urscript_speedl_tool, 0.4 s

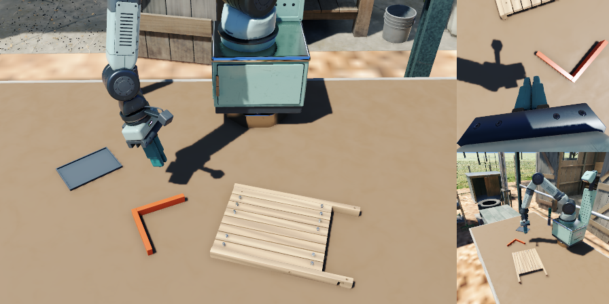R -172 817 876, 29 95 -11, -34 -1 -94, 6. Camera 915, 0 67 74, 100 0 0

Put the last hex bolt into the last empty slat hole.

speedl(in_tool([0.186, -0.034, 0.060, 0.09, -0.54, -0.49]), a=5)
rq_move(255)
